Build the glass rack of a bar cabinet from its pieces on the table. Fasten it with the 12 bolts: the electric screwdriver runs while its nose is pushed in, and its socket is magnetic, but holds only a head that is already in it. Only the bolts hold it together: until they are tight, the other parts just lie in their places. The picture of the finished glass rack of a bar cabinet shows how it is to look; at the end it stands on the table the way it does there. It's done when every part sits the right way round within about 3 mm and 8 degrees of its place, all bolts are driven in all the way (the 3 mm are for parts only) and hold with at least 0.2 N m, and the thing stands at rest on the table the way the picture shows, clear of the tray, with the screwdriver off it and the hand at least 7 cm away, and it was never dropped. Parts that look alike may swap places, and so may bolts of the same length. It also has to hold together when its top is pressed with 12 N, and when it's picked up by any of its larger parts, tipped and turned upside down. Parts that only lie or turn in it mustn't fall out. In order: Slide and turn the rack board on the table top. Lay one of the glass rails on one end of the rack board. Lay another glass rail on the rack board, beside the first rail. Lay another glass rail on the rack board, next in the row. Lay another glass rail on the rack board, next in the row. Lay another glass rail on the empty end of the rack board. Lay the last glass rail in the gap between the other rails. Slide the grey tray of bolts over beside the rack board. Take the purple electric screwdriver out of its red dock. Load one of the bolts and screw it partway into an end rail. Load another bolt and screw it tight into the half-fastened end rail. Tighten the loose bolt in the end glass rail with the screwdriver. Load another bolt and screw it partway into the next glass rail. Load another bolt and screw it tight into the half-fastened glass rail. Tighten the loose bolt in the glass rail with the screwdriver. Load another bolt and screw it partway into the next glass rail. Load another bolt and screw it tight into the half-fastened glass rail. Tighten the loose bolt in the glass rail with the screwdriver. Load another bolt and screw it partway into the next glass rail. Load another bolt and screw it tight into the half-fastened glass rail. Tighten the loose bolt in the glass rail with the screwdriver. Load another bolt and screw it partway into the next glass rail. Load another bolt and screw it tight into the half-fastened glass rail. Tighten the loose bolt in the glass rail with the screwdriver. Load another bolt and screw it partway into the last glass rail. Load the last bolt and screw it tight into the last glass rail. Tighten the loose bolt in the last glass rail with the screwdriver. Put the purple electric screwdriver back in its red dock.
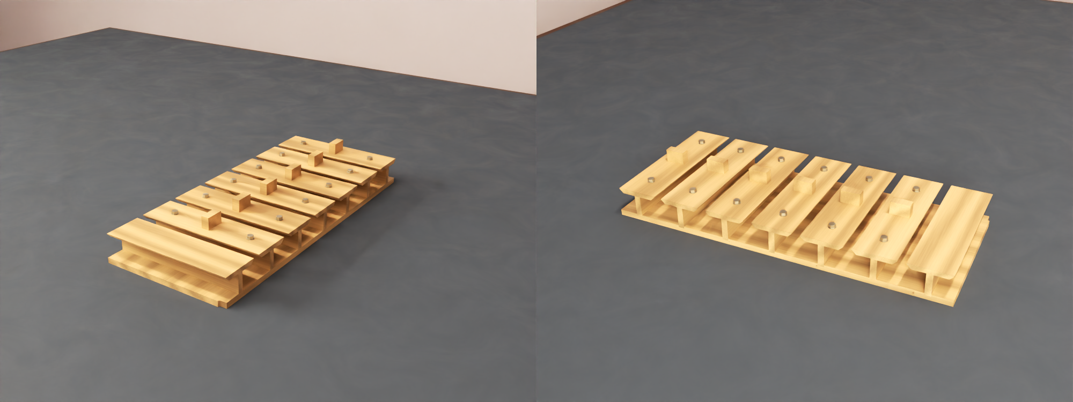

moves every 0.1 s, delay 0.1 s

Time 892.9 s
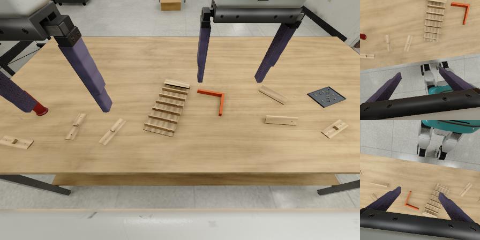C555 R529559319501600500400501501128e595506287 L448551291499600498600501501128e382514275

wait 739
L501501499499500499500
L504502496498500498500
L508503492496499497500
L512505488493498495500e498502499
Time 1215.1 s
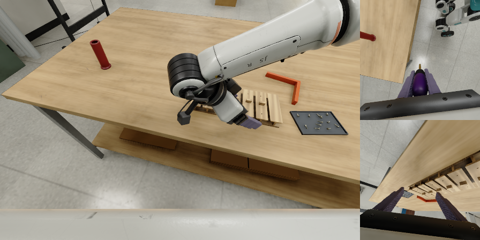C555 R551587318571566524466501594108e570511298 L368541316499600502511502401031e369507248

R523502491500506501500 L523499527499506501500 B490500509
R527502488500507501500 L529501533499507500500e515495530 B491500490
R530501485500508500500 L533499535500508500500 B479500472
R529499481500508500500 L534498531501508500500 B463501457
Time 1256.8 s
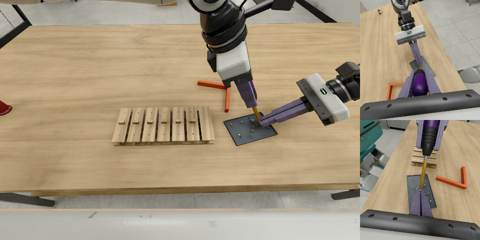C555 R563599312433574499500502600002e634536243 L545570313554584501482513403031e434508298

L500500500514521500500
L500500500513520500500
L501500500509513500500
L501500500503504500500
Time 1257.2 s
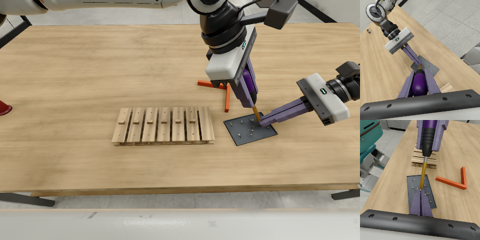C555 R563598312433574499500501600002e634536243 L545570313555584501457529414031e433511299

L501500500496494500500
L500500500490484500500
L500500500487480500500
L500499500486479500500
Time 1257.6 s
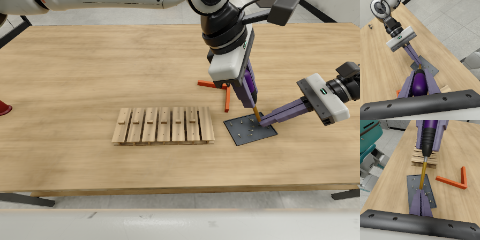C555 R563599312433574499500502600001e634536243 L545570313554584501470521407031e434510299

L500499500486479500500
L500500499487479500500
L500500499487480500500
L500500500486480500500
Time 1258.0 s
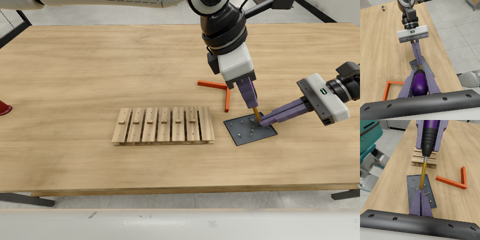C555 R563599312433574499500502600002e634536243 L545570313554584501500501400031e434508299

L500499500486479500500
L500499500486479500500
L500499500486480500500
L500500500487480500500
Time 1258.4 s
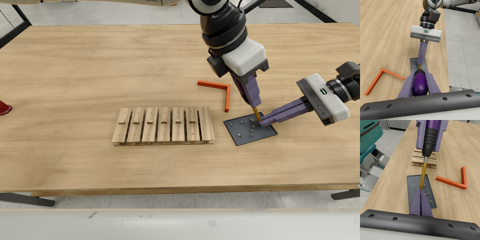C555 R563598312433574499500502600002e634536243 L545570313554584500531480407031e434507298

L500500499491487500500
L500499500497495500500
hold
hold
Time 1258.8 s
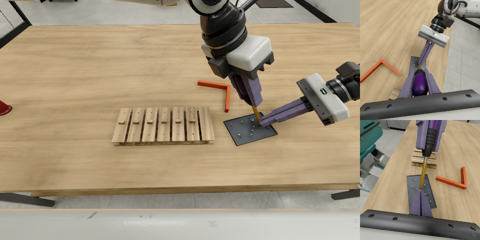C555 R563598312433574499500502600001e634536243 L545570313554584500545471416031e434505297

Le505614522
hold
hold
hold
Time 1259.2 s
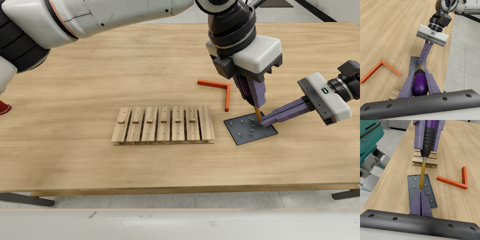C555 R563597312433574499500502600001e634536243 L545569313552585502546474415031e436525302

hold
R500500499500500500500
hold
hold
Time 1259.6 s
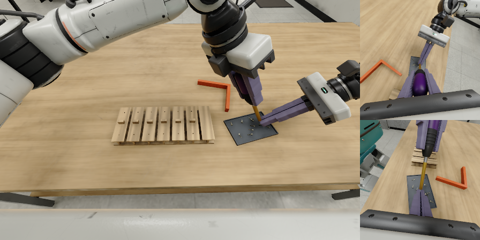C555 R563598312433574499500502600001e634536243 L545569313554584500545471416031e436533303

hold
hold
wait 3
R500500500500500500515
R500500500500500500510
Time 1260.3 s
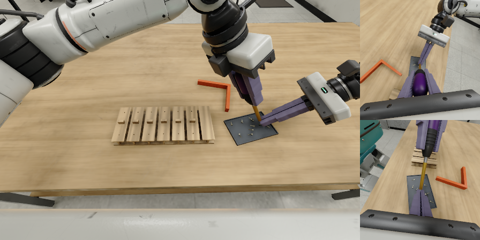C555 R563598312433574499500502600001e634536243 L545569313554584500545471416031e436533303

hold
hold
hold
hold
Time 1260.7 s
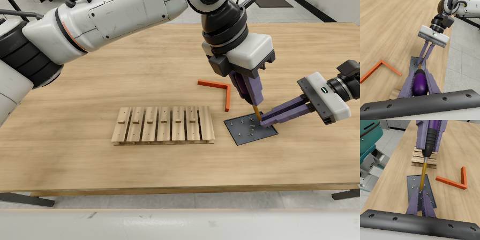C555 R563598312433574499500502600011e634536243 L545569314554584500545471416031e436533303

L499499499
L497496499
L494491500
R499499500 L489484500
R496495500 L484480499501502502500
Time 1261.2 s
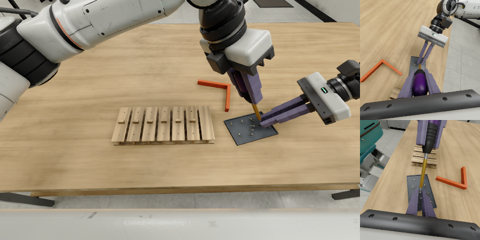C555 R563598312433574499500502600011e634536243 L542566313554584500545471416031e434531303

R489488500 L479481497502505506500
R481485501500500499500 L477485495504507509500
R469487502500500497500 L476489493505509511500
R459490503500500496500 L475493492505511512500
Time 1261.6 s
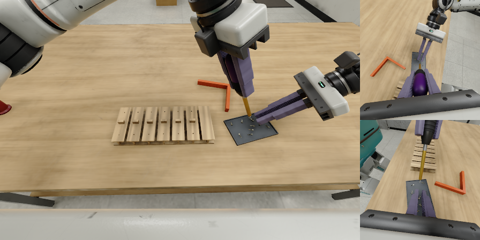C555 R554592313435576499500502600011e633535247 L533559311543590500539481410031e432524302

R454495504500500496500 L475495492505511513500
R452499504500500496500 L476496492504511513500
R451500504501500496500 L476496493504512514500
R452501504501500496500 L476496493503512514500
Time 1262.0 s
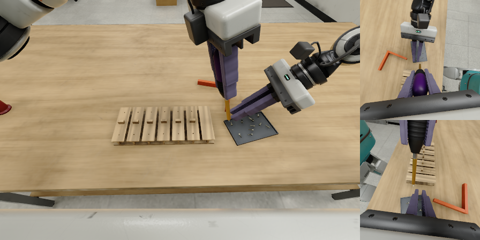C555 R534591314440580499500502600011e627535262 L522557308524597500525494403031e434518301

R457502504500500496500 L477497492503512513500
R465504503500500497500 L477499492502512513500
R477506502 L478500493501511512500
R488508501 L482503494501509510500
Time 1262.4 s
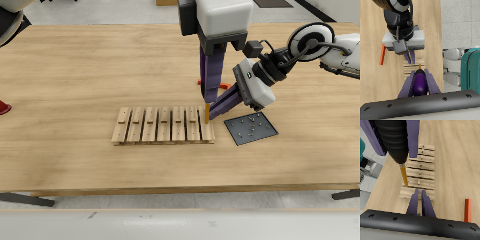C555 R519593316444583498500502600011e619535273 L513557305507600501510500400031e435514300

R496509500500500500500 L488508496501507507500
R499508500 L493511498500504504500
R500506500 L497511499
R500504500 L499508500
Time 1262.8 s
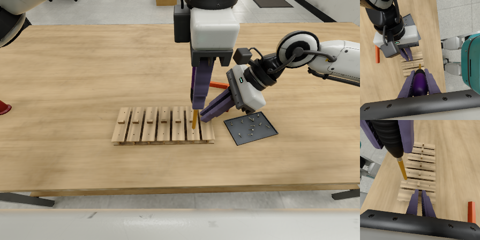C555 R517596316444583498500502600011e617537275 L508561304498600501501501400031e436515301

L500503500500500500500
R501501500
hold
hold
R500501500e495546497 L500499500e514535507
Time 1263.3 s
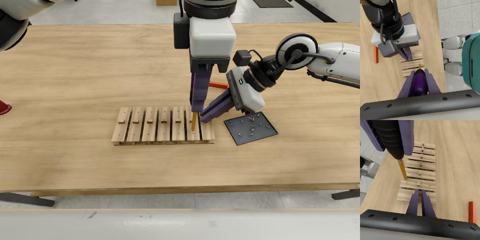C555 R517597316444583498500502600011e617537275 L508562304498600501501501400031e436516301

hold
hold
hold
hold
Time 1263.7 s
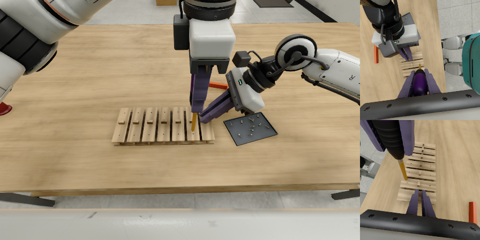C555 R517597316444583498500502600011e616549274 L508563304498600501501501400031e439525302

hold
hold
hold
hold
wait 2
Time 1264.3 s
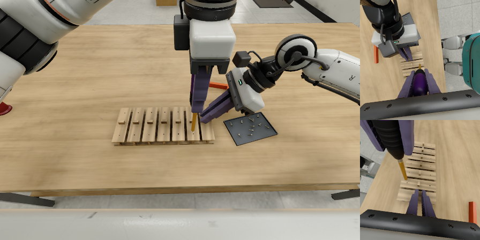C555 R517597316444583498500502600011e616549274 L508563304498600501501501400031e439525302

hold
hold
hold
hold
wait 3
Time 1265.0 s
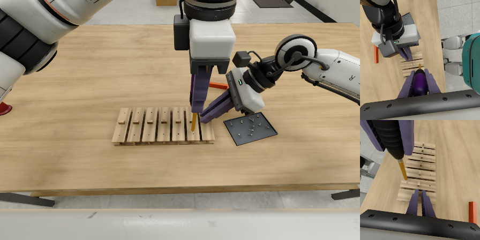C555 R517597316444583498500502600011e616549274 L508563304498600501501501400031e439525302

hold
hold
hold
hold
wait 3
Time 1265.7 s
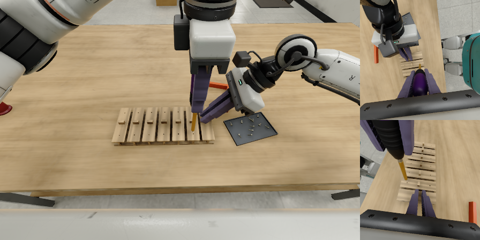C555 R517597316444583498500502600011e616549274 L508563304498600501501501400031e439525302

hold
hold
hold
hold
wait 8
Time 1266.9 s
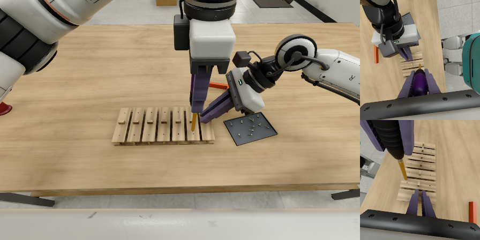C555 R517597316444583498500502600011e616549274 L508563304498600501501501400031e439525302

hold
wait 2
L501500500
L502502501
L502504501
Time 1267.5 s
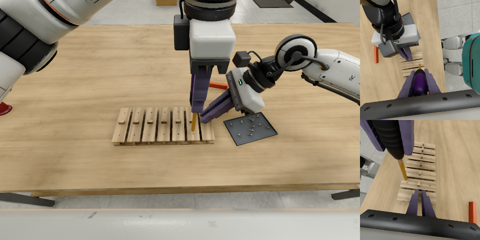C555 R517597316444583498500502600011e616549274 L508563304498600501501501400031e439525302

L501505501
L500504500
L500503500
L500502500
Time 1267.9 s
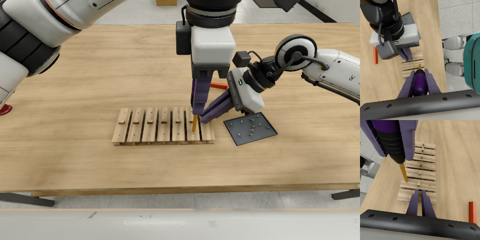C555 R517597316444583498500502600011e616549274 L509565304498600501501501400031e439527303

L500502500
L500502500
L500502500
L500502500
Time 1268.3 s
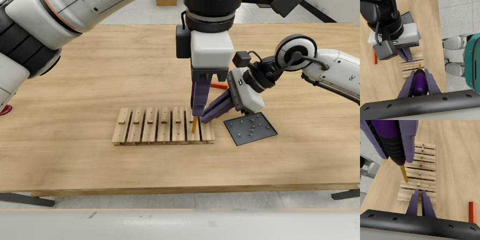C555 R517597316444583498500502600011e616549274 L509567304498600501501501400031e439527303

hold
hold
hold
hold
Le504508500
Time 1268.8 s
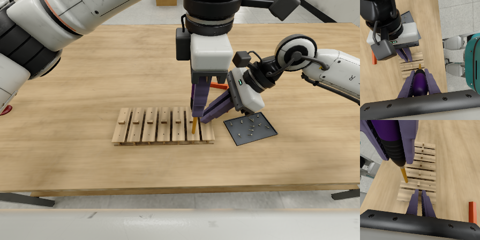C555 R517597316444583498500502600011e616549274 L509567304498600501501501400031e439528303

hold
hold
hold
hold
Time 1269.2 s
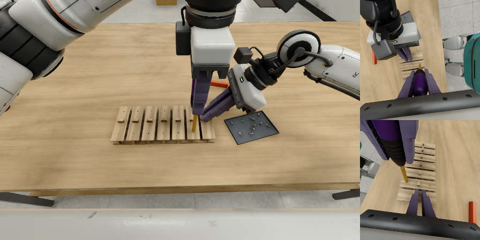C555 R517596316444583498500502600011e616548275 L509565304498600501501501400031e440528303

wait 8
L500500500
L500501501
L500503501
L500504500
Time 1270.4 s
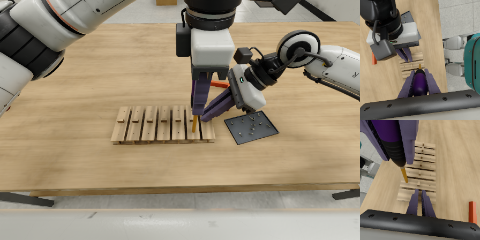C555 R517596316444583498500502600011e616548275 L509566304498600501501501400031e440528303

L500503500
L500504500
L500505500
hold
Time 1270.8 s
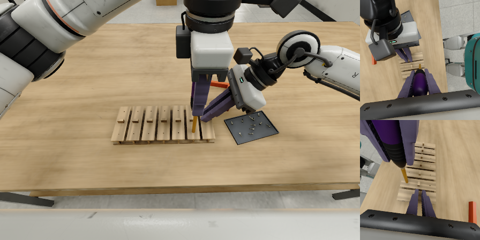C555 R517596316444583498500502600011e616548275 L509567304498600501501501400031e440529303

L500504500
hold
hold
hold
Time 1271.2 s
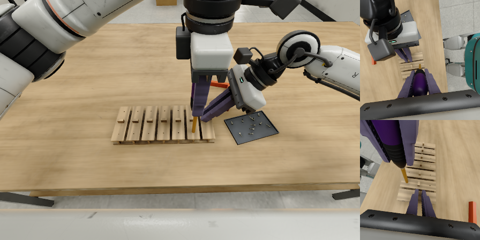C555 R517596316444583498500502600011e616548275 L509567304498600502501502400031e439529303

hold
hold
hold
hold
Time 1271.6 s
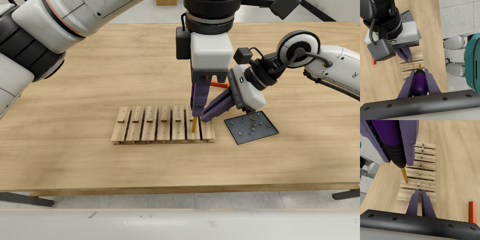C555 R517596316444583498500502600011e616548275 L509567304498600502501502400031e439529303

hold
hold
hold
hold
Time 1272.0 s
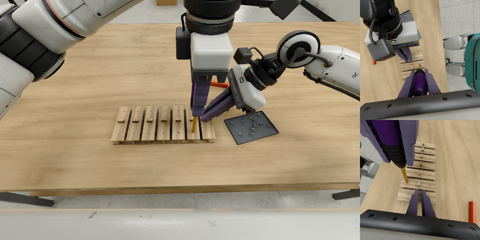C555 R517596316444583498500502600011e616548275 L509567304498600502501502400031e439529303

L500502500
L500500500
L500499500
hold
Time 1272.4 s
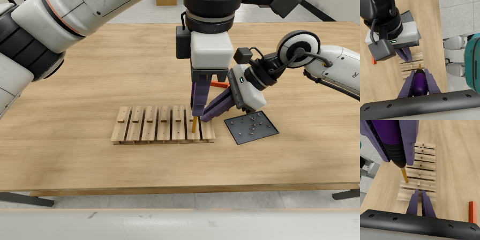C555 R517596316444583498500502600011e616548275 L509567304498600501501501400031e439529303

hold
hold
Le504509500
Re500500500
hold
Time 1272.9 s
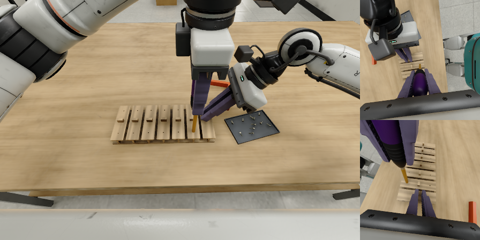C555 R517594316444583498500502600011e616547275 L509565304499600502501502400031e440529303

hold
hold
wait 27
L500500500
L500499500
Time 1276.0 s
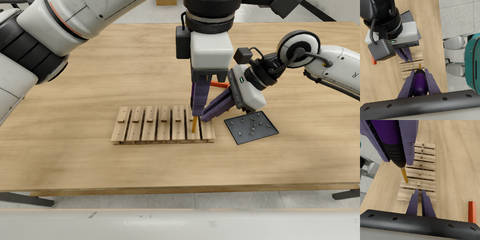C555 R517596316444583499500502600012e616548275 L509567304498600502501502400031e440530303

L500497500e499495500
L500494500e498490499
L500492500e498487499
R500500499 L501493500
